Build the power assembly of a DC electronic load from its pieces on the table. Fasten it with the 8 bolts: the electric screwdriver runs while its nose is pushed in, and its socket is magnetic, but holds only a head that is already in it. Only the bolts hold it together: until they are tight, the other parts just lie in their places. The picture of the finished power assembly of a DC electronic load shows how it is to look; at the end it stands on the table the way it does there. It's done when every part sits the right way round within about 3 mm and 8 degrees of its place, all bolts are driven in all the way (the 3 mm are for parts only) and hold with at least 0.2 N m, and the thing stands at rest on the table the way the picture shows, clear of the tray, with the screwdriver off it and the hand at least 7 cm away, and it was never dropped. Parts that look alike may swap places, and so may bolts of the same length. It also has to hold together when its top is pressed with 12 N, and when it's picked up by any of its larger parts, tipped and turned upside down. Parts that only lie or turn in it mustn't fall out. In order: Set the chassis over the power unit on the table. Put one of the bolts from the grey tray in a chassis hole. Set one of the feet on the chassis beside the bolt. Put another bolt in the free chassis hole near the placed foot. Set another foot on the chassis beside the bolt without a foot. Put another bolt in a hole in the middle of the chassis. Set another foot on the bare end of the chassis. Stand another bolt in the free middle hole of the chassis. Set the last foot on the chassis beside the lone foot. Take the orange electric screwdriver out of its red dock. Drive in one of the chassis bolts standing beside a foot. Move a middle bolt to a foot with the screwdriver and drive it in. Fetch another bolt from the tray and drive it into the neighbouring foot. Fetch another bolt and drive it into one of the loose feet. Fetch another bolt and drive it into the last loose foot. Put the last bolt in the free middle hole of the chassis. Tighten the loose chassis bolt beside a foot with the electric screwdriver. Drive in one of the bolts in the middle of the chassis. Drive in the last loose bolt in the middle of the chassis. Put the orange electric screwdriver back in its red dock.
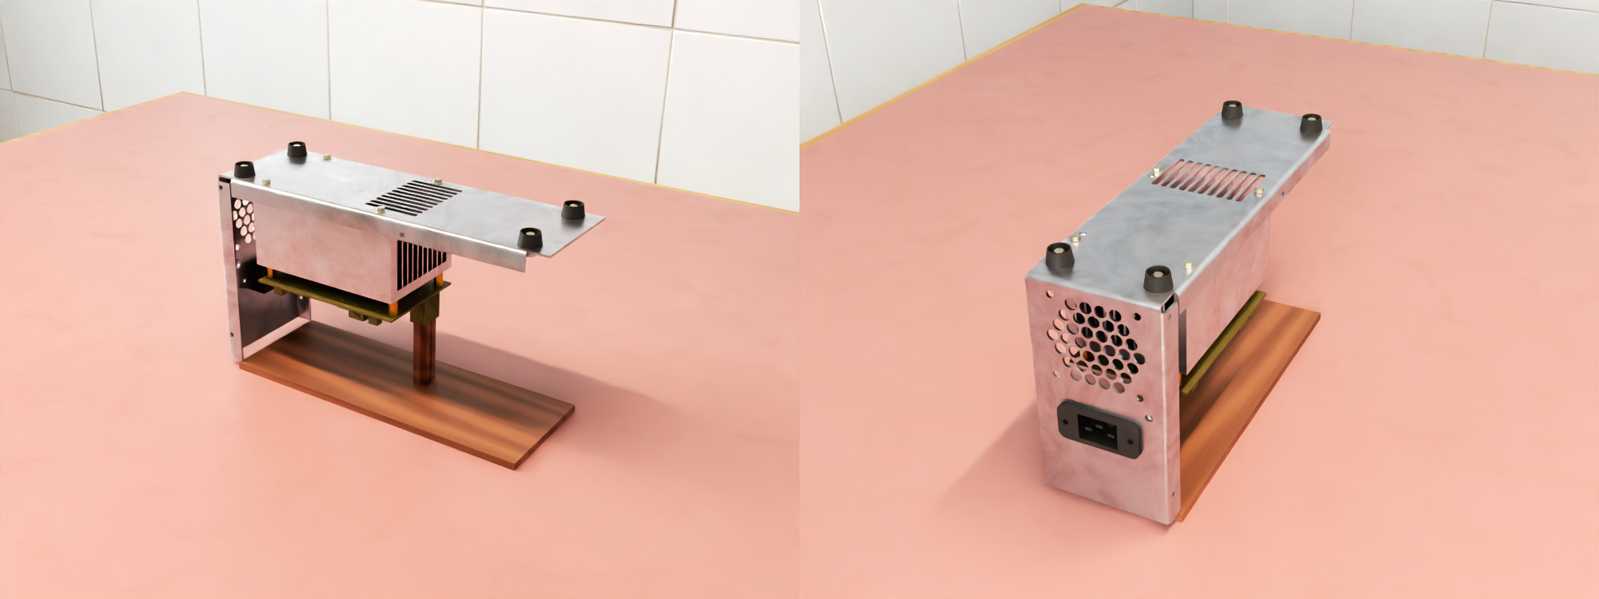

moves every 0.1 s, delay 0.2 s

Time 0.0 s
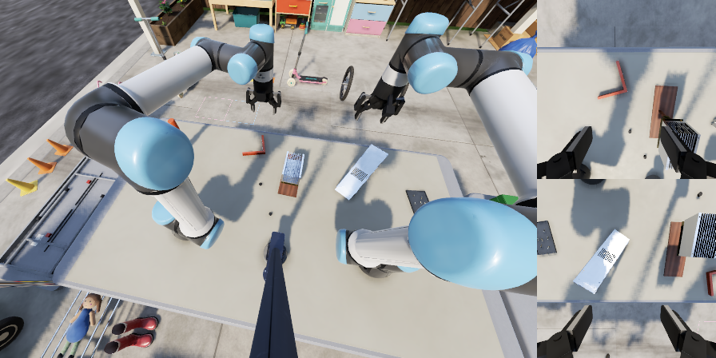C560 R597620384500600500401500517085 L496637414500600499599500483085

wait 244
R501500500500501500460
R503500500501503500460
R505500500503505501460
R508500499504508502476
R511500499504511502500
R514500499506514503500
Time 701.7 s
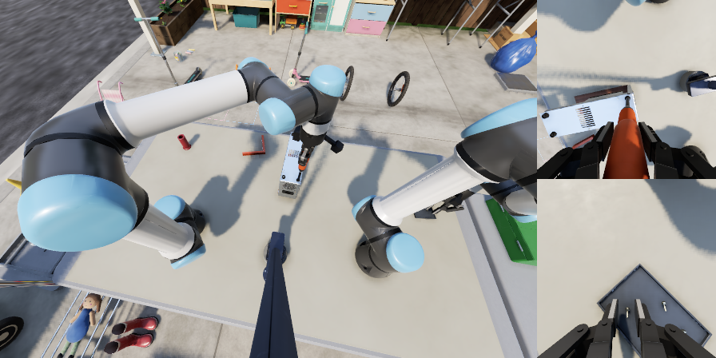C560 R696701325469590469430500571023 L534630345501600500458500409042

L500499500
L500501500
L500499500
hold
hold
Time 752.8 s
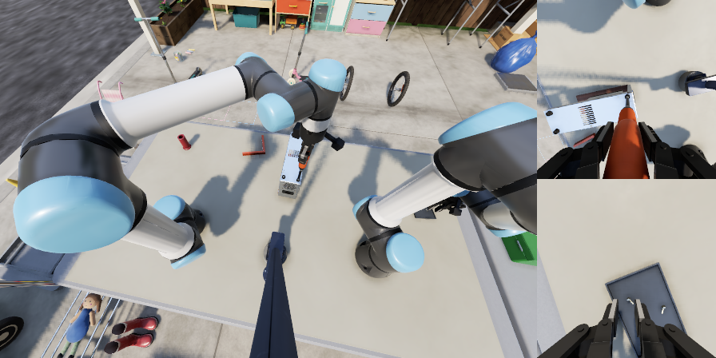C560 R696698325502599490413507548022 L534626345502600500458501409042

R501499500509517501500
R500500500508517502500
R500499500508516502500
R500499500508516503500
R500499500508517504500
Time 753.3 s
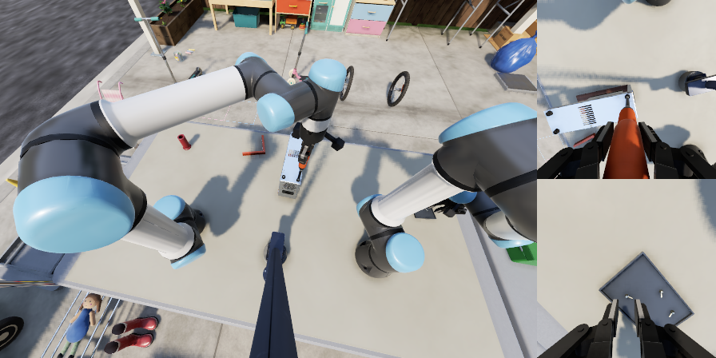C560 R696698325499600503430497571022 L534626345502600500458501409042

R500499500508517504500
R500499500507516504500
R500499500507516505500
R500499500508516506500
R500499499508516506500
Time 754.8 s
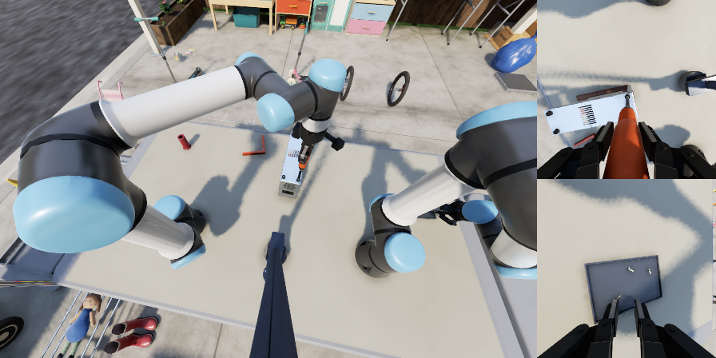C560 R696696325489588547520456587022 L534626345502600500458501409042

R500498500506514511500
R500498500506514511500
R500499500506513512500
R500499500506513513500
R500499500506512512500
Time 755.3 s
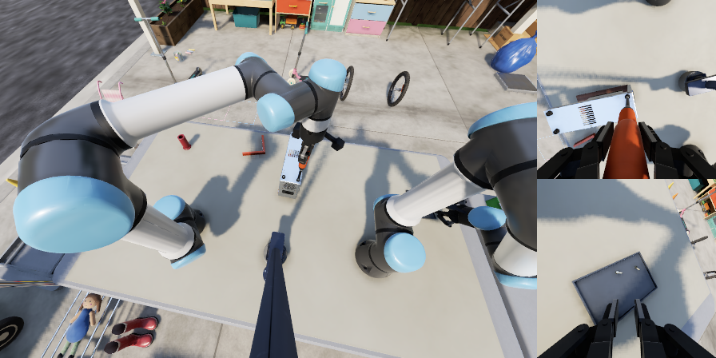C560 R696695325487579560551454572022 L534626345502600500458501409042

R500499499506512513500
R500499500506512513500
R500498500506511514500
R500498500506510514500
R501499499505511514500
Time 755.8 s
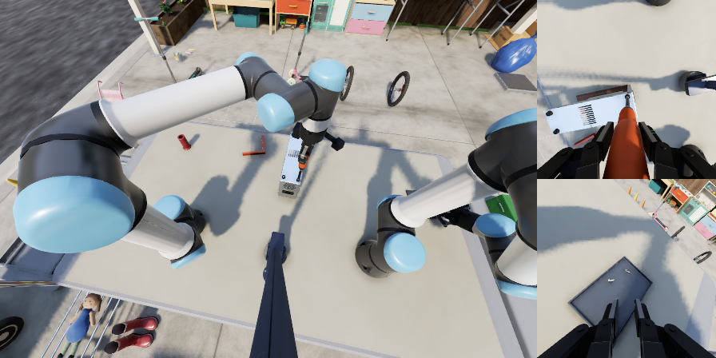C560 R696695325485569571577463552022 L534626345502600500458501409042

R500499499505510515500
R500498499506510515500
R500499500506509515500
R500500500505508514500
R500503499504507513500
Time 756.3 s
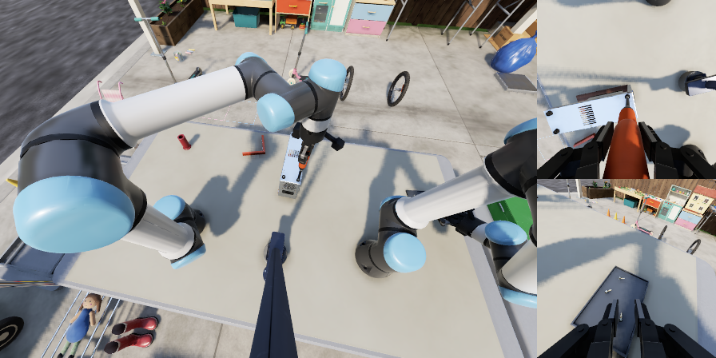C560 R696694324482556581593482533022 L534626345502600500458501409042

R500511499503505509500
R500518500502503506500
R500517500
R500513500
R500507500
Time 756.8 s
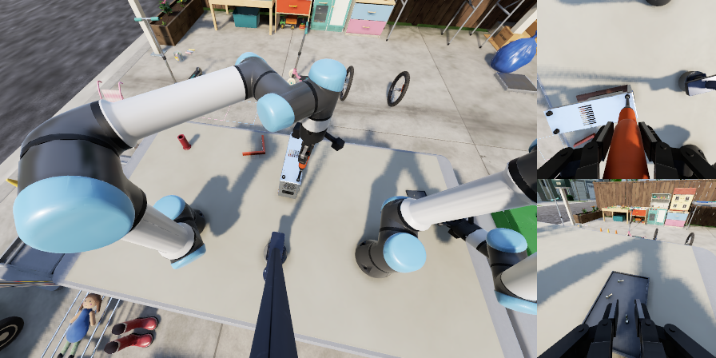C560 R696698324481547586598500521022 L534626345502600500458501409042

hold
hold
hold
hold
hold
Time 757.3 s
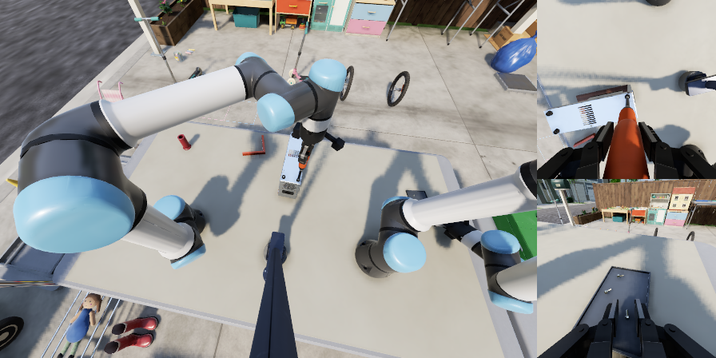C560 R696702324481547586598500521022 L534626345502600500458501409042

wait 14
R500500500500500500490
R500502500
R500504500
R501505499
R501505499
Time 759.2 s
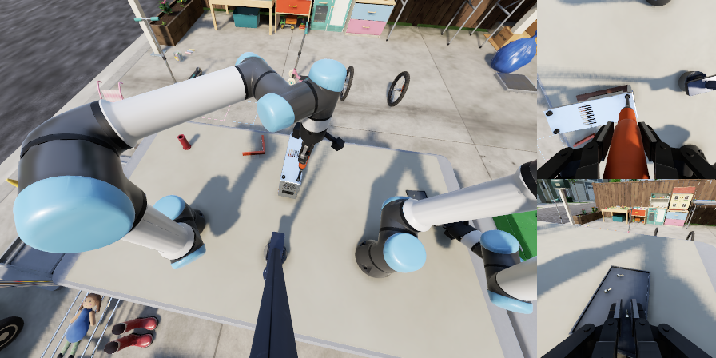C560 R696702324481547586598500521012 L534626345502600500458501409042

R501504500
R500503500
R500503500
R500503500
R500503500
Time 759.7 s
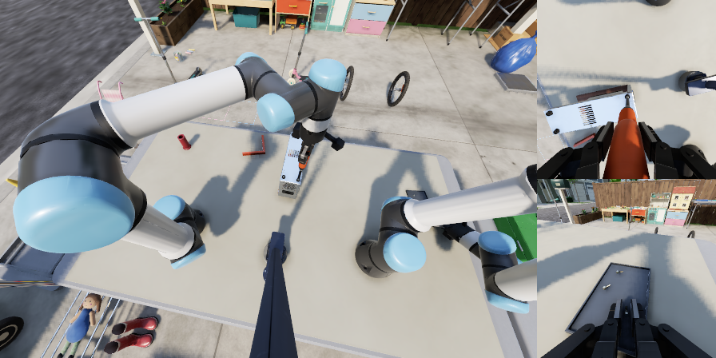C560 R696704324481547586598500521012 L534626345502600500458501409042

R499503500
R500500500
hold
hold
hold
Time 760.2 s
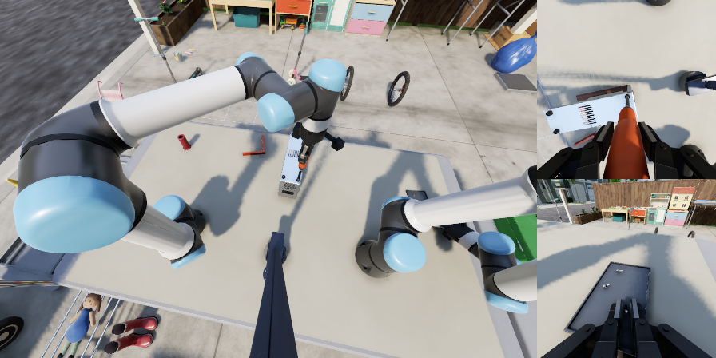C560 R696705324481547586598500521012 L534626345502600500458501409042

hold
hold
hold
R499501499
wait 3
R500501500
hold
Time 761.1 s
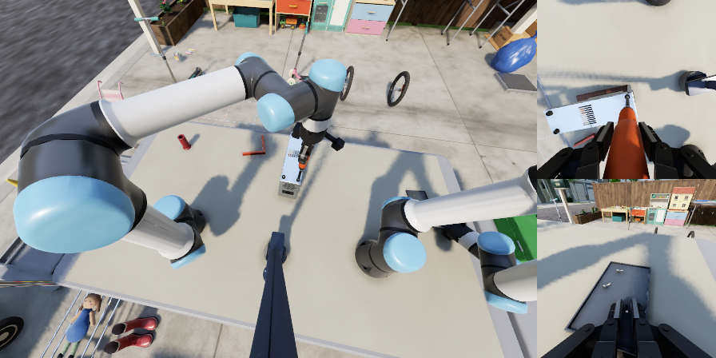C560 R696705324481547586598500521012 L534626345502600500458501409042

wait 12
R500501500500500500494
R500501500500500500494
R500501500500500500494
hold
hold
hold
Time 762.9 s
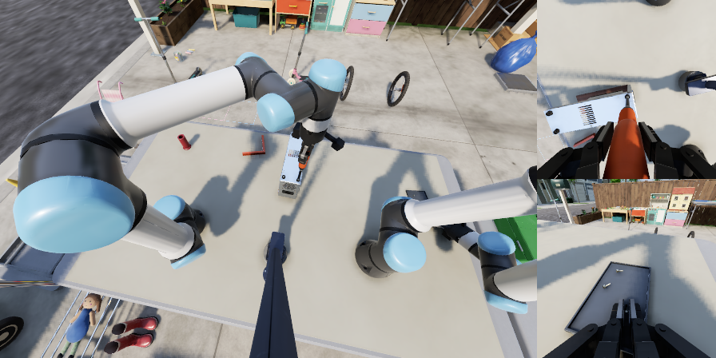C560 R696705324481547586598500521006 L534626345502600500458501409042

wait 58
R500498500 L498499501
R500492500 L494499502
R499484501 L488499504
R496477504499499499500 L481499507
R489475511497498497500 L474499510
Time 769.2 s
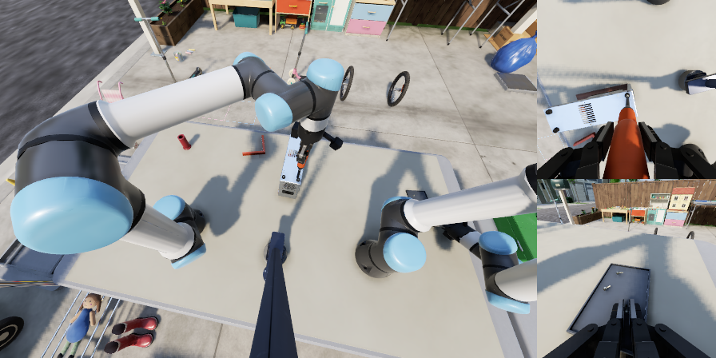C560 R696701324482547586598500521006 L531626346502600500458501409042

R478476521495497495500 L467499513
R469478527494497494500 L464498514
R466478529494497493500 L466498513
R465477530493496492500 L468499511
R464477532493496492500 L472499509
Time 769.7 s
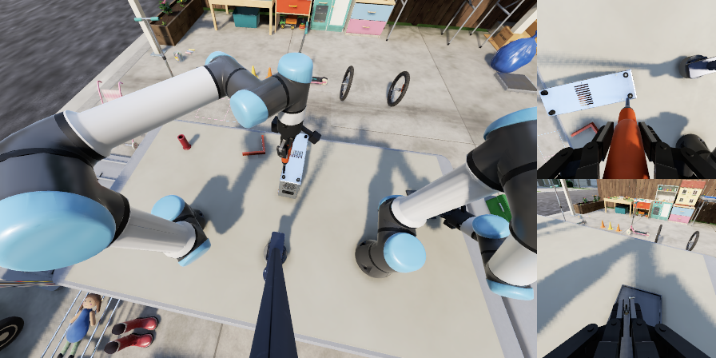C560 R685690333483555582597494525006 L516626351502600500458501409042

R465477531493496493500 L478499507
R466477530493495493500 L484499505
R466476530493495493500 L490499503
R466476531494495493500
R466476531494495493500
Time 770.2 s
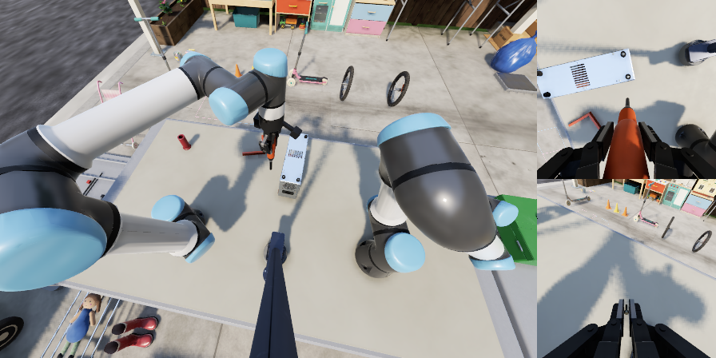C560 R664676352486570570592484535006 L503626355502600500458501409042

R466476530493495493500
R465477529493495493500
R461477528493495493500
R458479525493494493500
R456482522492494494500
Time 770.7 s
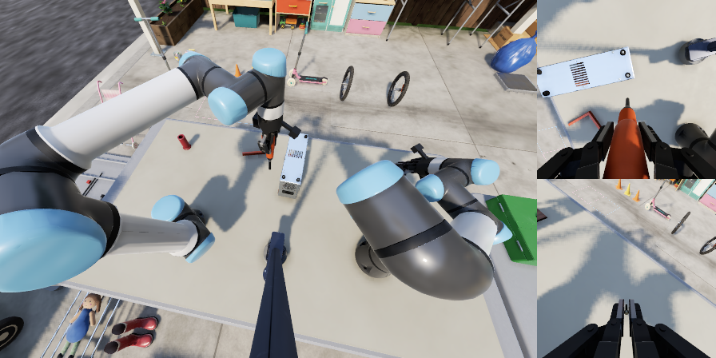C560 R645664367490581558586477546006 L503626355502600500458501409042

R454485520492493494500
R452487519491493494500
R452489515491493494500
R450491511491493494500
R448492507491493494500
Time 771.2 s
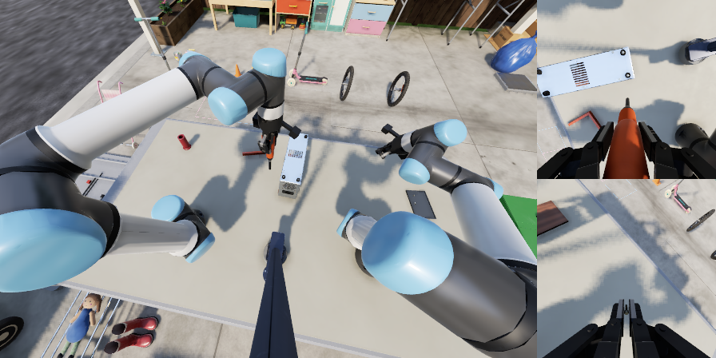C560 R622656377494589545577476559006 L503626355502600500458501409042

R447494504491492495500
R448496502491492496500
R448499500491492496500
R447501499491492496500
R448501498491493496500
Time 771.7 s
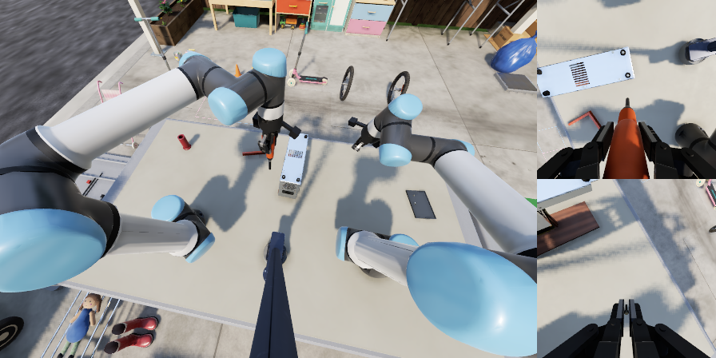C560 R594653380499596529566479572006 L503626355502600500458501409042

R448500498490493497500
R447499499490492497500
R447499499490492498500
R449500498490493498500
R452502497490493498500
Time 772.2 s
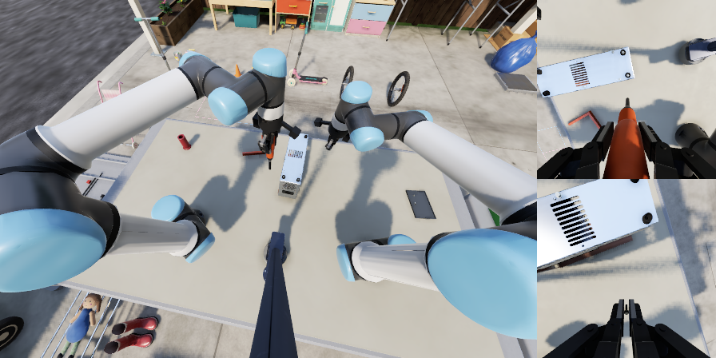C560 R566653379505599512553487584006 L503626355502600500458501409042

R456502498491493499500
R465505499493495500500
R477512499495497500500
R488517500497498501500
R495517500
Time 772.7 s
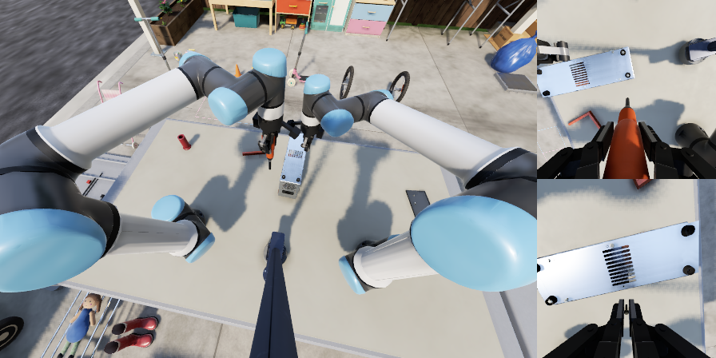C560 R543654377509600498543499590006 L503626355502600500458501409042

R499512500
hold
R501501500
hold
hold
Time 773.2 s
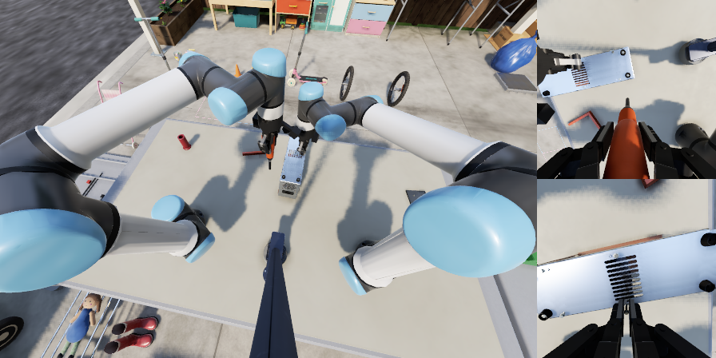C560 R540660377508600496542501591006 L503626355502600500458501409042

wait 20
R500501501
R500503501
R500504501
R500504502
R500504502
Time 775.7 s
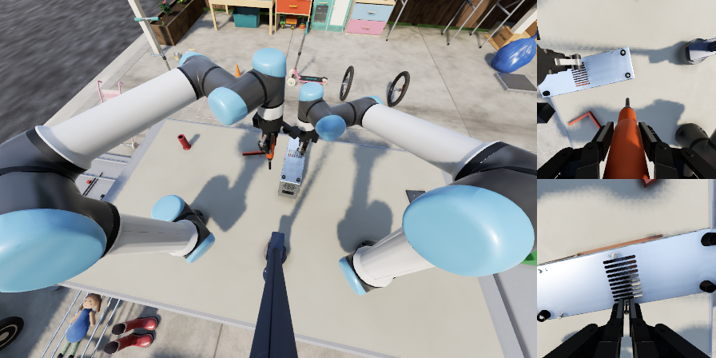C560 R541661377508600496542501591006 L503626355502600500458501409042

R500503501
R500503500
R500500500
hold
hold
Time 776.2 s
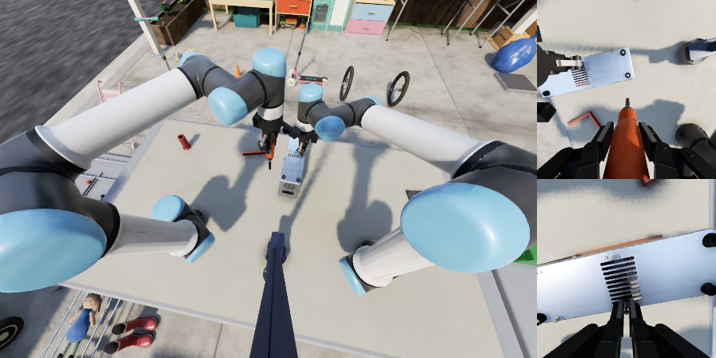C560 R541662378508600496542501591006 L503626355502600500458501409042

hold
hold
hold
hold
hold
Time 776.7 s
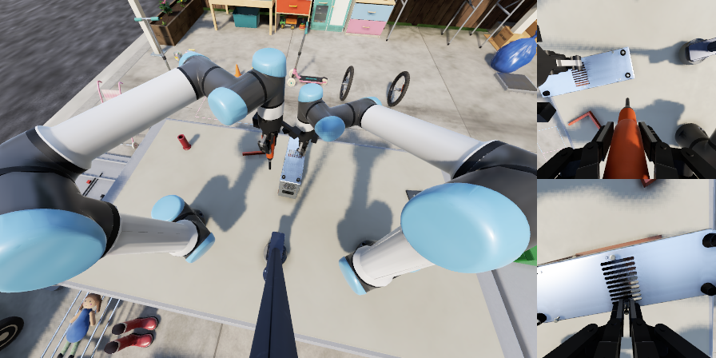C560 R541662378508600496542501591006 L503626355502600500458501409042

hold
hold
hold
hold
hold
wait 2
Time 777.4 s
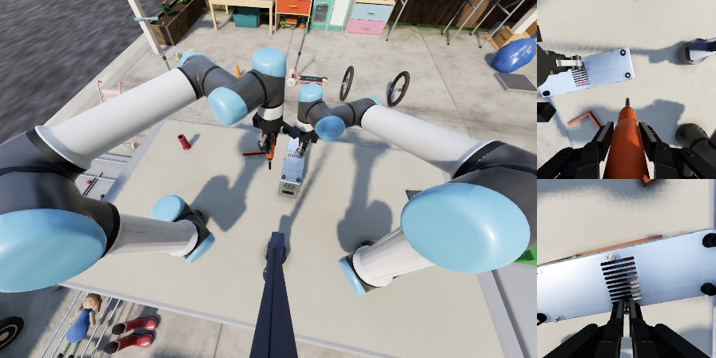C560 R541662378508600496542501591006 L503626355502600500458501409042

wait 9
R500501499
hold
R500501500
R500501500
hold
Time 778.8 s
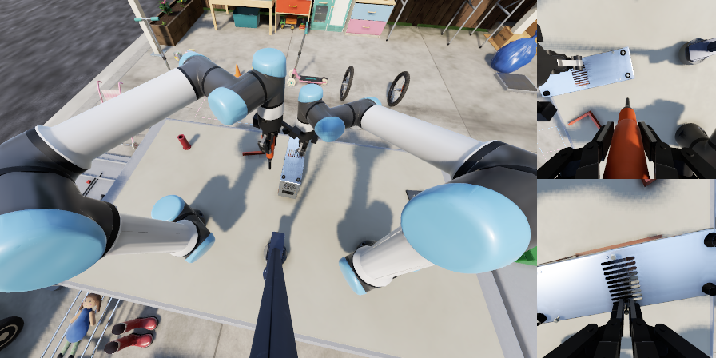C560 R541663378508600496542501591006 L503626355502600500458501409042

R499501499
R500501499
R500502499
R501502499
hold
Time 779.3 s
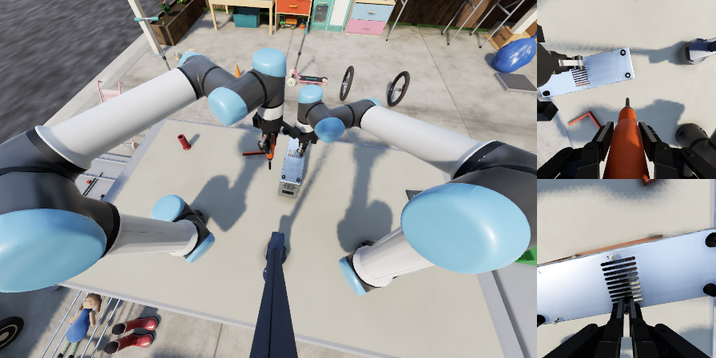C560 R541663378508600496542500591006 L503626355502600500458501409042

R502501500
hold
R502501501
R501501501
R500501501
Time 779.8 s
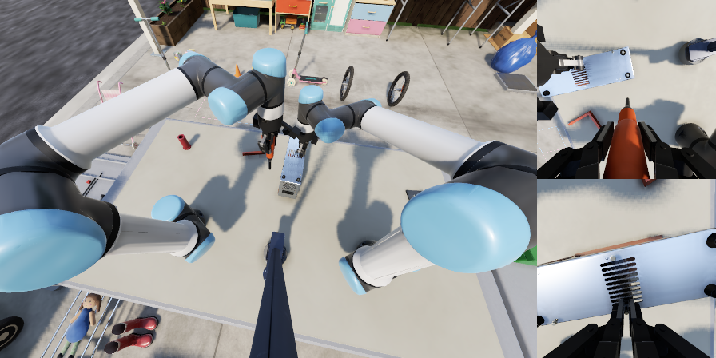C560 R541664378507600496542501591006 L503626355502600500458501409042

R500501501500500499500
R500501500
hold
hold
R501501500
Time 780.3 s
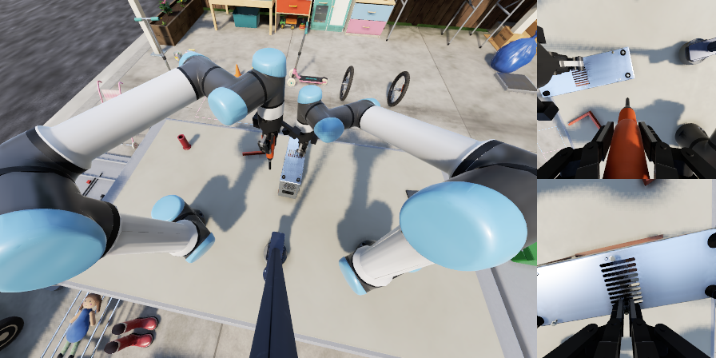C560 R540664378508600496542501591006 L503626355502600500458501409042

hold
hold
hold
hold
hold
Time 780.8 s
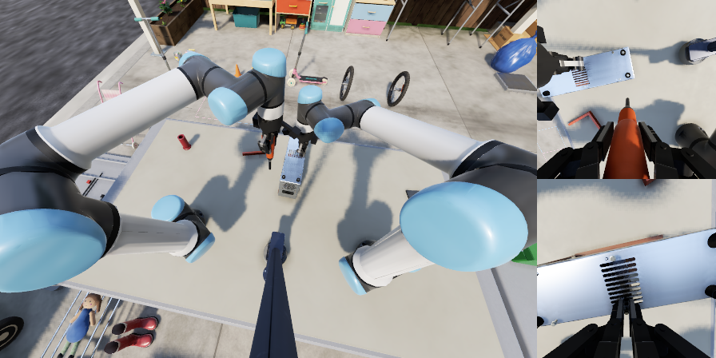C560 R540664378508600496542501591006 L503626355502600500458501409042

hold
hold
hold
hold
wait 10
R501501500500500500515
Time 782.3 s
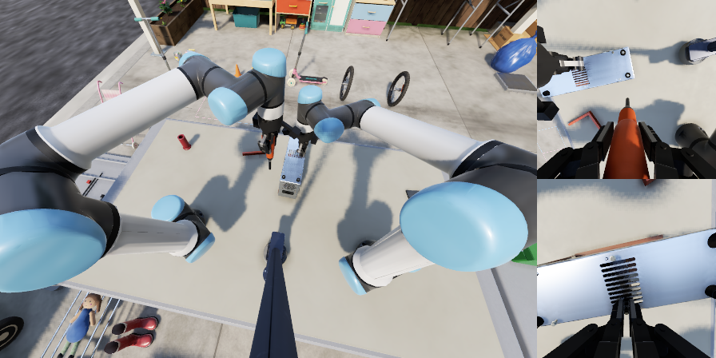C560 R540664378508600496542501591006 L503626355502600500458501409042

R501501500500500500508
hold
hold
hold
R500500500
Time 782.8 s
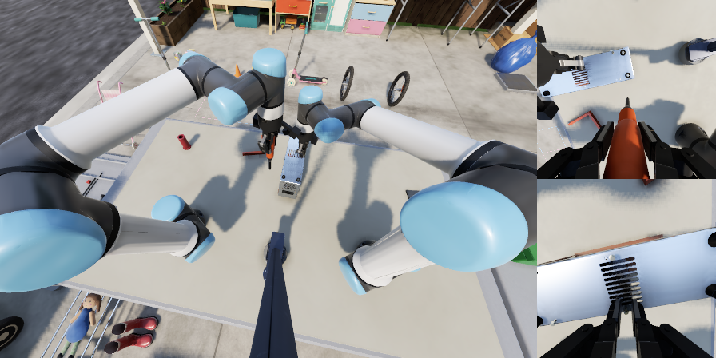C560 R541664378508600496542501591015 L503626355502600500458501409042

hold
hold
hold
hold
hold
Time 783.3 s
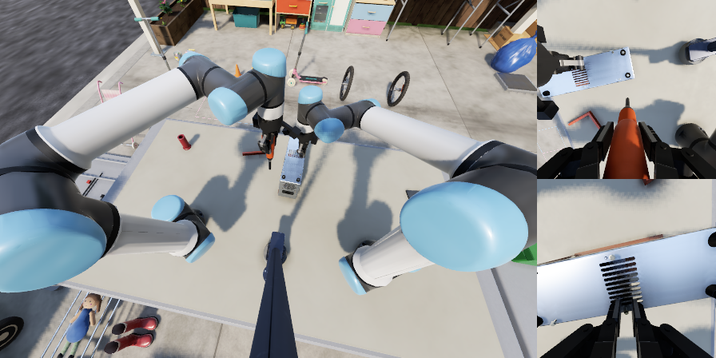C560 R541664378508600496542501591015 L503626355502600500458501409042

hold
hold
hold
hold
hold
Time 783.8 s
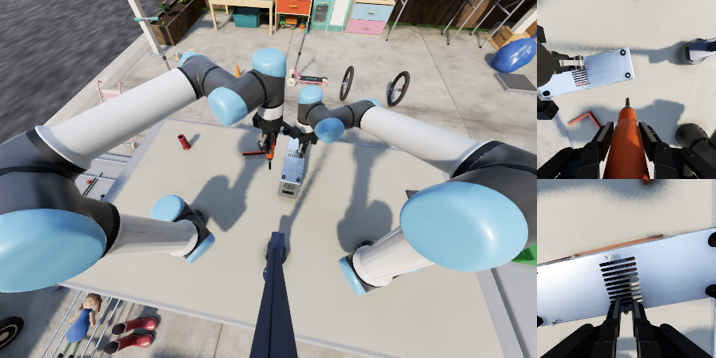C560 R541664378508600496542501591015 L503626355502600500458501409042

hold
hold
hold
hold
hold
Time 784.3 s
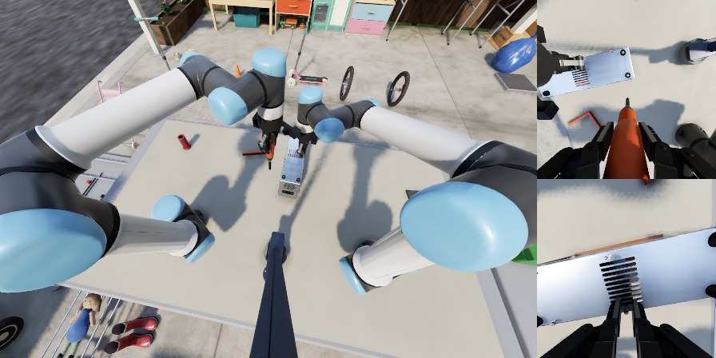C560 R541664378508600496542501591015 L503626355502600500458501409042

hold
hold
hold
hold
hold
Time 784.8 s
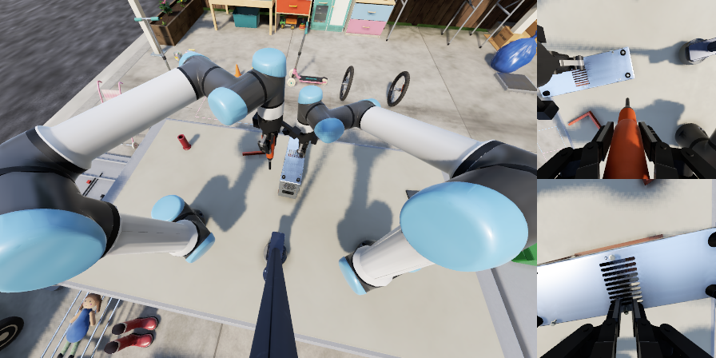C560 R541664378508600496542501591015 L503626355502600500458501409042

hold
hold
hold
hold
hold
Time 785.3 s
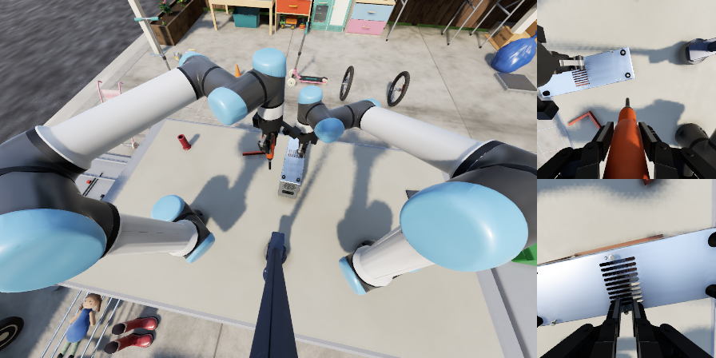C560 R541664378508600496542501591015 L503626355502600500458501409042

hold
hold
hold
hold
hold
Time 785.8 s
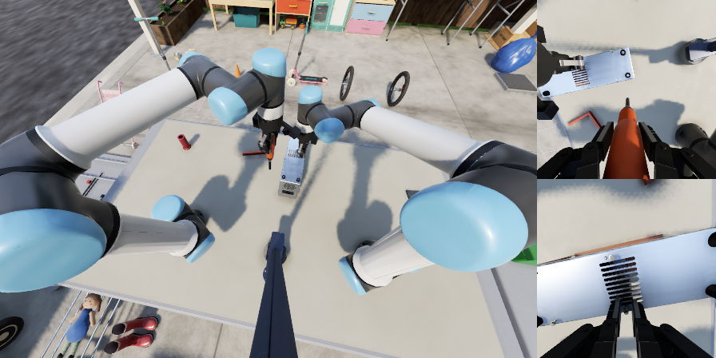C560 R541664378508600496542501591015 L503626355502600500458501409042

hold
hold
hold
hold
hold
hold
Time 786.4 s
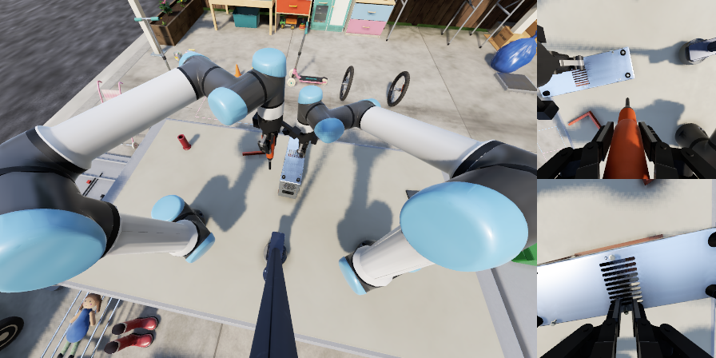C560 R541664378508600496542501591015 L503626355502600500458501409042

hold
hold
hold
hold
hold
